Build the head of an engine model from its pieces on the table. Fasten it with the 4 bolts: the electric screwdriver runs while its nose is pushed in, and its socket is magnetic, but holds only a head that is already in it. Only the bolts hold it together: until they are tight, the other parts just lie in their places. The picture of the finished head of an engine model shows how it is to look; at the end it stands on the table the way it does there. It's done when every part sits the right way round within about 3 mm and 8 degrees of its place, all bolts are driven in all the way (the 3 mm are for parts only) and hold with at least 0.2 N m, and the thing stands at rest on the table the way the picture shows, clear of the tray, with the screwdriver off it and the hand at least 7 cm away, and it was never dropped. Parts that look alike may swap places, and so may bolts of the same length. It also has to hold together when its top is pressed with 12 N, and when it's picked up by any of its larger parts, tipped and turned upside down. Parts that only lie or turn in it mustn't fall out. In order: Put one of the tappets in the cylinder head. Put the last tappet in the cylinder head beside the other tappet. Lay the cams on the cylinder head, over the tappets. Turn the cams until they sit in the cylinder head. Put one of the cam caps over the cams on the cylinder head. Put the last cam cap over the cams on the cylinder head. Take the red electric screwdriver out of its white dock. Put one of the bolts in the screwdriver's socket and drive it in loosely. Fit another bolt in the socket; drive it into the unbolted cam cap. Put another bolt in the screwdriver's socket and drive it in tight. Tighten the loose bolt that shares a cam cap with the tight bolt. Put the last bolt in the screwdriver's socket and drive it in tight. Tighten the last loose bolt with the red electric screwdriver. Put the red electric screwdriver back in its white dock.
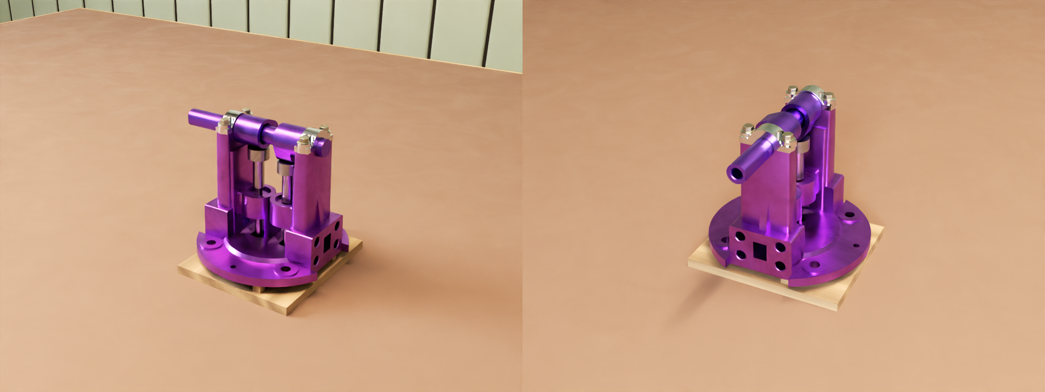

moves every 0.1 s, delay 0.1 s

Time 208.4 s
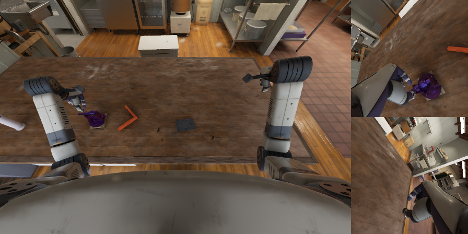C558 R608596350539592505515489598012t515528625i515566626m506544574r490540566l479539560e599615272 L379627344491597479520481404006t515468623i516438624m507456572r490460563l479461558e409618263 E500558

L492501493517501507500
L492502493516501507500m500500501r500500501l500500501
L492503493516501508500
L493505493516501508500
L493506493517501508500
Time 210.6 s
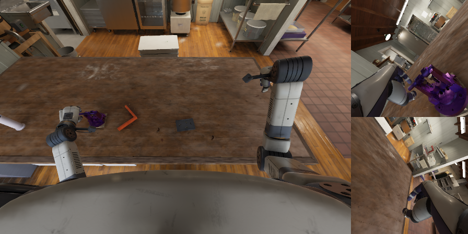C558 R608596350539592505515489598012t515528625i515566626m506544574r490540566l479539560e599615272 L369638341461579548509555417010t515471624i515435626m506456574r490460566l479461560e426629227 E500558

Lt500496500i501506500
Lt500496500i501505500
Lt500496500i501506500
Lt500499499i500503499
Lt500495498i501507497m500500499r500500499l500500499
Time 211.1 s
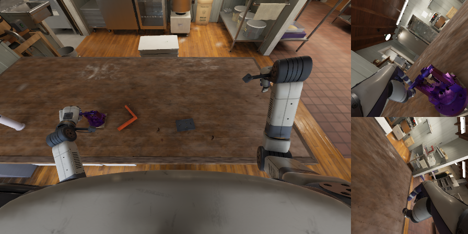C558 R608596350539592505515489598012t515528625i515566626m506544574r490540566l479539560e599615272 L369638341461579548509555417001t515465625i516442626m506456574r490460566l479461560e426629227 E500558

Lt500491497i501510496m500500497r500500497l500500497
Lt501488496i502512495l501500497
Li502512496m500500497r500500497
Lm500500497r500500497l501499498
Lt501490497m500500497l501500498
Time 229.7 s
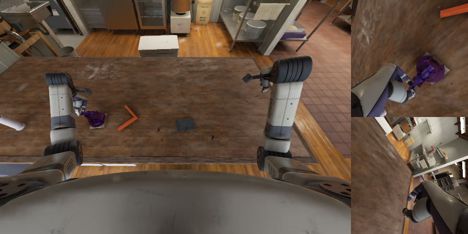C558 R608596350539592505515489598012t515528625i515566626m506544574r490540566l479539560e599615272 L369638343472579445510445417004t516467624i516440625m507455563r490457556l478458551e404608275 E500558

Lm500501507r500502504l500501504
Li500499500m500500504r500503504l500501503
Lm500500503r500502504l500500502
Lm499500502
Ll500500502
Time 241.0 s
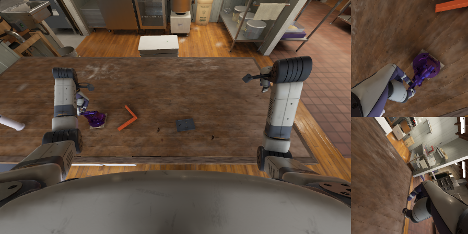C558 R608596350539592505515489598012t515528625i515566626m506544574r490540566l479539560e599615272 L369638343474566430508429430000t515464624i516443626m507455563r490457556l478458551e405601285 E500558

Lt500502500i500498500
Lt500503500i500496500
Lt500506499i499493499m500500501r500501501l500500501
Lt500508500i499492499m500502504r500502504l500501501
Lt500505500i499495500m500503505r500501503l501502505
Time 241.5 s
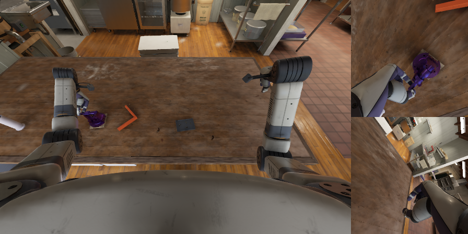C558 R608596350539592505515489598012t515528625i515566626m506544574r490540566l479539560e599615272 L369638343474566430508429430005t515468624i516439626m507455563r490457556l478458551e405601285 E500558

Lm500500505r500501506l500501503
Lm500500503l500501503
Lm500500502r500500502l501502503
Lm500500502r500500502
Lm500500502r500500502l501501502
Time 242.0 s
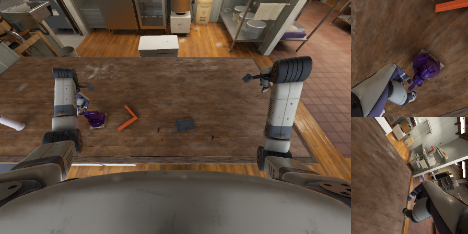C558 R608596350539592505515489598012t515528625i515566626m506544574r490540566l479539560e599615272 L369638343474566430508429430012t515473624i515434626m507457569r490459563l479461557e405601285 E500558

Lm500500502l500500501
Lm499500502r500500502
Lm499500502l500499501
Lm500500502r500501501
Lm500500502r500501501
Ll500500501
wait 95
Rt500499500i499501500
Rt500493501i499509501
Rt500479502i499523501
Rt500468500i499533499
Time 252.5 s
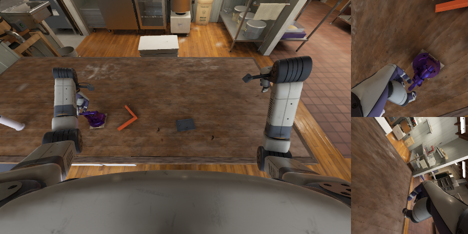C558 R608596350539592505515489598014t515526625i515568626m506544574r490540566l479539560e599615272 L369638343474566430508429430012t515473624i515434626m506457574r490460566l479461560e405601285 E500558

Rt501468497i501528497
Rt500478496i501518496
hold
Rt500496499
hold
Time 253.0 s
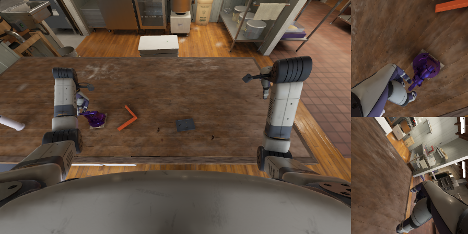C558 R608596350539592505515489598068t515489623i515601625m506544574r490540566l479539560e599615272 L369638343474566430508429430012t515473624i515434626m506457574r490460566l479461560e405601285 E500558

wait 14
R498502499500500501500t500515501i500492500 L500499500
R495506496501501503500t500517499i500489500 L500497501
R489513491501501506500t500516497 L500492504
R481522484502502509500t500511490i500490490 L500487508
R474529479503502512500t501512484i501488482 L501482514502499500500
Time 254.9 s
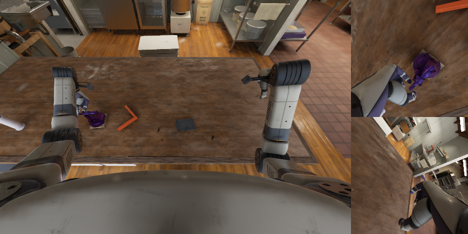C558 R606599348534594505516488598048t515504622i515591625m506544574r490540566l479539560e596617270 L369637344474566430508429430012t515473624i515434626m506457574r490460566l479461560e405601286 E500558

R471531477503502514500t501511487i501489484 L503479522505499499500
R470532476502503514500t500506492i500497493 L504476530509499498500
R471532476502503514500t499500499 L506474535511498498500
R472533476502503514500t500505499i501494498m500500498r500500499l500500499e483512454 L508472537512498498500
R472534476502503514500t501509498i502489496m500500497r500500497l500500497e494507449 L511471538513498498500
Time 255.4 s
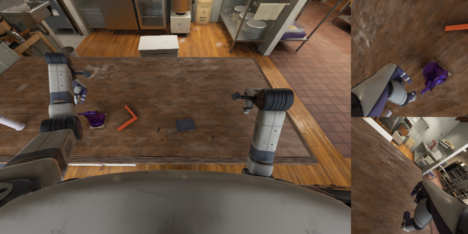C558 R591614338514599509523488597029t516517607i516578609m506544574r490540566l479539560e582629251 L370627355476573436507435424012t515473624i515434626m506457574r490460566l479461560e406592295 E500558

R472534477502502514500t501512497i502488495m500500497e499502448 L513470535513498497500
R472535478502502515500t500497500i500503501m500500502r500500501l500500501e503498448 L517469533513497497500
R472536479502503515500i499507502l500500502e504494449 L520469530513497497500
R473537479501503515500e502492451 L524469525513497497500
R476538479501503514500l500500501e499490454 L528469516513498497500
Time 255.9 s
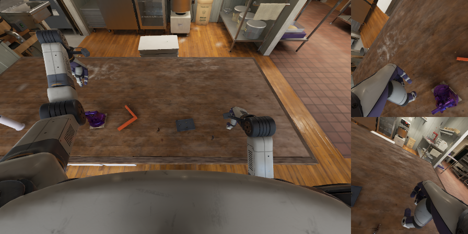C558 R573634324485598513531492595022t516521606i517573607m506544574r490540565l479539559e581629223 L379610376484588455509456411012t515473624i515434626m506457574r490460566l479461560e411582304 E500558

R478540480501502514500e502487457 L530472503513498497500
R481540483501502514500 L530477491512497496500
R485537487501502511500e494491473 L528482480511497496500
R490530491501502508500e501493483 L524489470511497496500
R495520495 L520495462511497496500
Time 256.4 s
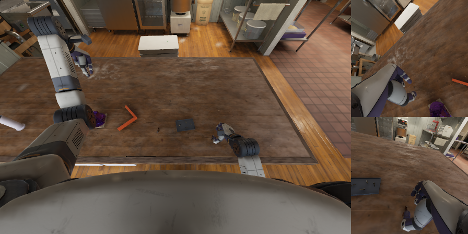C558 R561655315463591516537499593027t516518607i516576608m506544574r490540566l479539560e580624203 L395596377491597477511478403012t515473624i515434626m506457574r490460566l479461560e417591302 E500558

R498510498 L516498457510497496500e511536474
L512501456510498496500
L508503460509498496500
L504503470506498497500
L503502481503499498500
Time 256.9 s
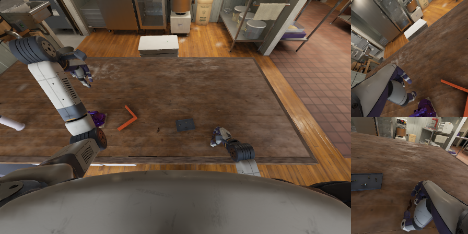C558 R559660314459590517538500593027t516518607i516576608m506544574r490540566l479539560e580623201 L403595358497600496515496401012t515473624i515434626m506457574r490460566l479461560e422610287 E500558

L501502492
hold
hold
hold
hold
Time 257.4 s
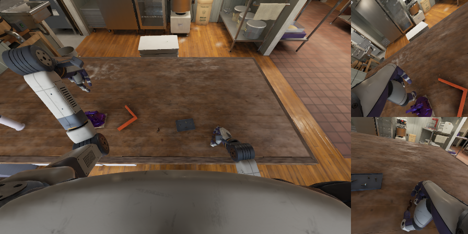C558 R560660314460590517538500593027t516518607i516576608m506544574r490540566l479539560e580623201 L404596351500600500516500401012t515473624i515434626m506457574r490460566l479461560e423613284 E500558

hold
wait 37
R500501500500500501500
hold
R500502500
R500502500501500500500
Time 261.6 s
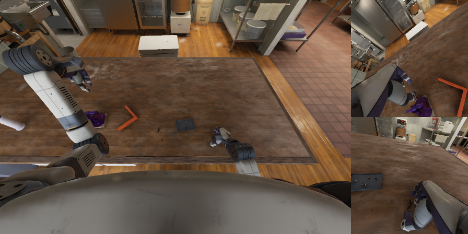C558 R559661314459590517538500593027t516518607i516576608m506544574r490540566l479539560e580623201 L404596351500600500516500401012t515473624i515434626m506457574r490460566l479461560e423613284 E500558

R500503500
R500504500
R500505500
R500505500
R500505500
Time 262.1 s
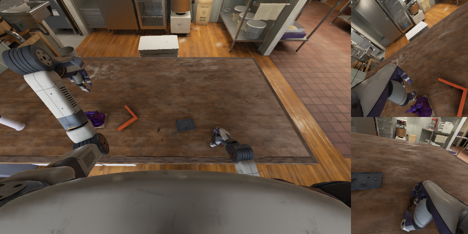C558 R560663314459589517538499593027t516518607i516576608m506544574r490540566l479539560e580623200 L404596351500600500516500401012t515473624i515434626m506457574r490460566l479461560e423613284 E500558

R500506500
R500500500
hold
hold
hold
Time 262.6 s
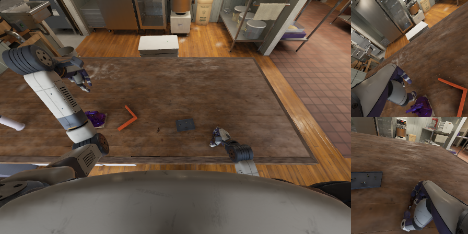C558 R559663314459589517538500593027t516518607i516576608m506544574r490540566l479539560e580623200 L404596351500600500516500401012t515473624i515434626m506457574r490460566l479461560e423613284 E500558

hold
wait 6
Rt500506500i500495500
hold
Ri500495500
Ri500495500
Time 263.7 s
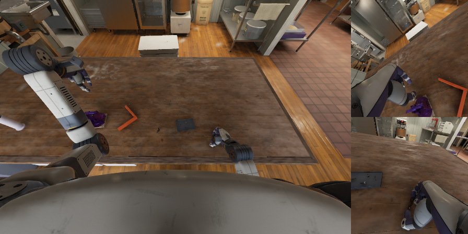C558 R559663314459589517538499593021t517521607i517572608m506544574r490540566l479539560e580623200 L404596351500600500516500401012t515473624i515434626m506457574r490460566l479461560e423613284 E500558

Ri500495500
Ri500495500
Rt500503500i500499500
Rt500500499i500499499
R500501500t500502499i500497499m500500497r500501498l500500498
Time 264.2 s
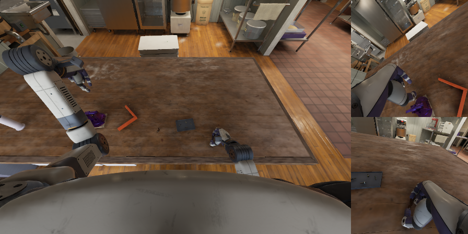C558 R559663314459589517538499593016t517524607i517567608m506544574r490540566l479539560e580623200 L404596351500600500516500401012t515473624i515434626m506457574r490460566l479461560e423613284 E500558

Rr500500497
R500501500t501503499i501496499m500500497l501500497
R500502500t500503499m500500497r500500497
Rm500500497r500500497l501501498
R500501500m500500497l500500498
Rm500500497r500501498l500501498
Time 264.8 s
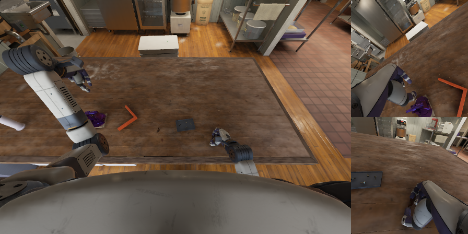C558 R560664314459589517538499593015t517525606i518567608m506544569r490540561l479540555e580623200 L404596351500600500516500401012t515473624i515434626m506457574r490460566l479461560e423613284 E500558

Rr500501498
Rl500501499
Rm500500499r500501499
hold
Rt499501499e494502500
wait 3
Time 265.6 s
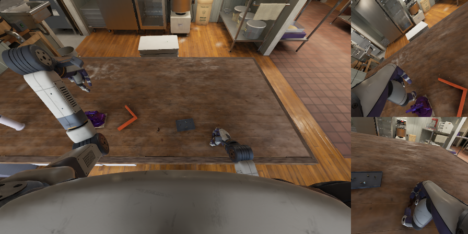C558 R559663314459589517538499593015t517525606i518567608m506544566r490542559l479541554e578623200 L404596351500600500516500401012t515473624i515434626m506457574r490460566l479461560e423613284 E500558

hold
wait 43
R500498500
R500494500e509498502
R501485501500499499500t500501500i500495498
R502476503500497498500
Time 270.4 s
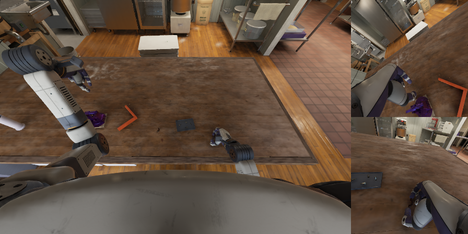C558 R560662314459590517537500593015t517525606i518567608m506544566r490542559l479541554e580623200 L404596351500600500516500401012t515473624i515434626m506457574r490460566l479461560e423613284 E500558

R505468506500495496500
R509462510500494494500
R513460514500492492500
R516459518500491491500
R518461521500490491500
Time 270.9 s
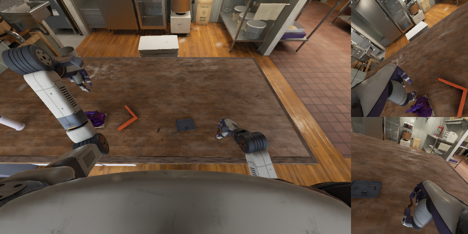C558 R565643319467594513527496596015t517525607i517566608m506544566r490542559l479541554e591623209 L404596351500600500516500401012t515473624i515434626m506457574r490460566l479461560e423613284 E500558

R519462523500490491500
R520464523499490491500
R520467521499491492500
R516475515499493495500
R510484510499495497500
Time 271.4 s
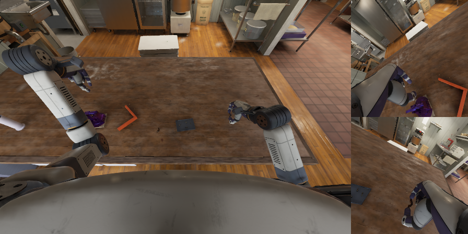C558 R575624330480598508509494599015t517525607i517566608m506544566r490542559l479541554e609618232 L404596351500600500516500401012t515473624i515434626m506457574r490460566l479461560e423613284 E500558

R504493505500498498500t499502499
R501498501
hold
hold
hold
